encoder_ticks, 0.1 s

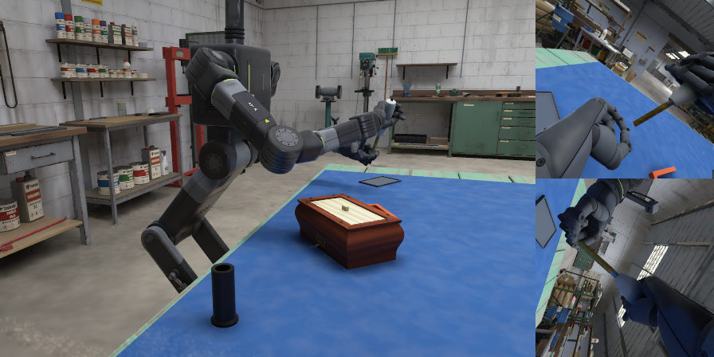R joints 51 17 -63 90 -52 13 32, 525 149 269, 80 60 -9, -55 78 30, 0, tips 18 67 115, 21 78 126, 4 42 122, -12 59 120, -28 64 109. L joints -15 12 3 122 41 -33 51, 432 177 131, 51 -80 -32, -84 -54 0, 0, tips 18 -41 105, 19 -54 107, 6 -45 63, -10 -43 56, -22 -41 51. Torso joints 312. Base. Camera 594 -1248 401, -35 91 -24, 93 36 -1
2628,2245,1329,3067,1453,2195,2414,0,18,67,115,21,78,126,4,42,122,-12,59,120,-28,64,109,1875,2190,2087,3432,2515,1671,2631,0,18,-41,105,19,-54,107,6,-45,63,-10,-43,56,-22,-41,51,312,0,0,2048

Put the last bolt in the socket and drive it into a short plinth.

2634,2247,1323,3068,1454,2192,2421,0,20,86,102,20,73,126,6,36,118,-12,60,120,-28,65,109,1882,2186,2090,3438,2509,1658,2637,0,20,-55,97,23,-38,95,6,-44,63,-11,-43,56,-21,-41,52,313,0,0,2048
